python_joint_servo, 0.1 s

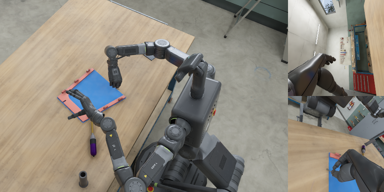R joints 87 22 -79 63 114 -94 -94, 519 -81 42, -1 1 -100, -72 69 1, 0, tips 15 38 124, 16 54 126, 6 44 74, -10 40 66, -21 39 60. L joints 93 84 -71 127 20 -34 19, 558 335 327, 88 33 -33, -46 75 -48, 96, tips 15 12 123, 21 -106 124, 4 -107 125, -13 -107 121, -27 -101 104. Torso joints 187. Base. Camera 1 1030 1631, 17 -57 -80, -89 -44 12
right.servo_j([1.517, 0.376, -1.380, 1.099, 1.993, -1.639, -1.647])
right.gripper.move(0.000)
right.move_thumb(0.015, 0.038, 0.124)
right.move_index(0.016, 0.054, 0.126)
right.move_middle(0.006, 0.044, 0.074)
right.move_ring(-0.010, 0.040, 0.066)
right.move_little(-0.021, 0.039, 0.060)
left.servo_j([1.616, 1.464, -1.246, 2.219, 0.343, -0.593, 0.336])
left.gripper.move(0.096)
left.move_thumb(0.015, 0.012, 0.123)
left.move_index(0.021, -0.106, 0.124)
left.move_middle(0.004, -0.107, 0.125)
left.move_ring(-0.013, -0.107, 0.121)
left.move_little(-0.027, -0.101, 0.104)
torso.move(0.187)
base.move(0.000, 0.000, 0.000)

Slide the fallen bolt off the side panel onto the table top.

right.servo_j([1.508, 0.389, -1.380, 1.118, 1.990, -1.632, -1.646])
right.move_thumb(0.015, 0.042, 0.124)
right.move_index(0.017, 0.051, 0.126)
right.move_middle(0.006, 0.043, 0.074)
left.move_ring(-0.013, -0.106, 0.121)
left.move_little(-0.029, -0.105, 0.102)
